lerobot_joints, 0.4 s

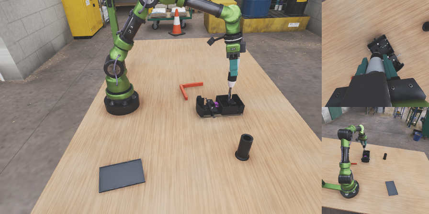R joints -9 29 -12 80 -20 72 -6, 512 -18 185, 17 -11 -98, -26 -96 6, 40. Camera 260 -793 579, -7 80 -60, 100 5 -5
{"j1.pos": -9.1, "j2.pos": 29.2, "j3.pos": -12.1, "j4.pos": 80.3, "j5.pos": -20.3, "j6.pos": 71.9, "j7.pos": -5.9, "grip.pos": 42}

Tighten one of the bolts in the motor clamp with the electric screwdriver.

{"j1.pos": -5.8, "j2.pos": 28.1, "j3.pos": -10.7, "j4.pos": 82.5, "j5.pos": -15.8, "j6.pos": 68.9, "j7.pos": -8.2, "grip.pos": 32}
